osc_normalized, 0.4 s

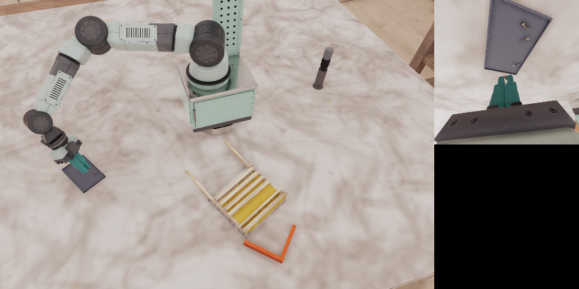R 147 -538 69, 30 34 -89, -83 55 -7, 6. Camera 901 -280 1010, -59 19 -78, 30 95 0

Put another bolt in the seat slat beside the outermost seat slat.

[0.445, 0.351, 0.130, -0.248, -0.056, 0.124, 0.77]
